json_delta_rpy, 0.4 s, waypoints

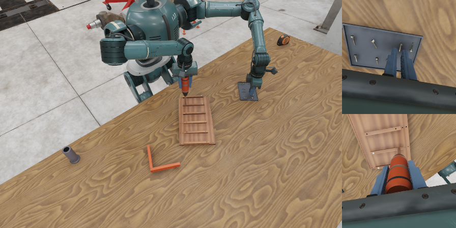R 337 -58 163, 0 0 -100, -57 -82 0, 36. L 512 268 30, 0 0 -100, 67 -75 0, 9. Base. Camera 920 -545 851, -54 36 -76, 62 78 -7

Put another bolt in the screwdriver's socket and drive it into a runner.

{"right": {"position": {"x": -0.1, "y": 0.2, "z": -3.3}, "rotation": {"roll": 0.0, "pitch": 0.2, "yaw": -0.1}, "grip": 0.00}, "left": {"position": {"x": 1.2, "y": -0.4, "z": -13.7}, "rotation": {"roll": 0.0, "pitch": 0.0, "yaw": 0.5}, "grip": 0.09}, "base": {"forward": -0.4, "left": 0.0, "turn_left": 0.0}}
